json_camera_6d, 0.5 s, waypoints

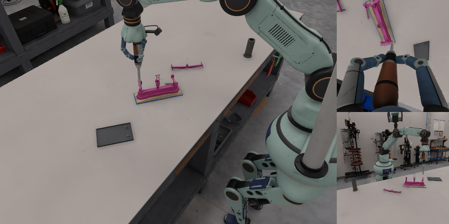R -126 -218 1006, 0 67 75, -52 64 -57, 22, tips 0 -26 145, 14 6 143, -14 7 143. Base. Camera 836, -1 -69 -73
{"arm": {"position": [-0.126, -0.218, 1.006], "rotation": [0.852, 0.392, -0.348, -0.524, 0.636, -0.567], "gripper": 0.022, "thumb": [0.000, -0.026, 0.145], "index": [0.014, 0.006, 0.143], "middle": [-0.014, 0.007, 0.143]}, "base": [0.000, 0.000, 0.000]}

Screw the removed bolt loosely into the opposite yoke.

{"arm": {"position": [-0.127, -0.217, 1.008], "rotation": [0.348, 0.696, -0.628, -0.937, 0.250, -0.242], "gripper": 0.007, "thumb": [0.000, 0.004, 0.128], "index": [-0.009, -0.013, 0.124], "middle": [0.007, -0.011, 0.125]}, "base": [0.000, 0.000, 0.000]}
